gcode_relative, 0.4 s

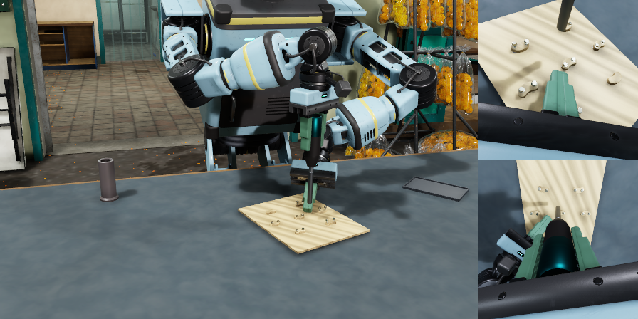R 571 -39 198, -1 0 -100, 50 -86 -1, 35. L 520 -21 22, 72 -41 -56, -50 -87 0, 0. Base. Camera 1534 -445 513, -92 23 -32, 24 97 0

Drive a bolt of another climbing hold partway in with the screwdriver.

T1 G91 G1 X24.1 Y22.2 Z-14.7 A-0.2 B-0.3 C0.0 S24.9
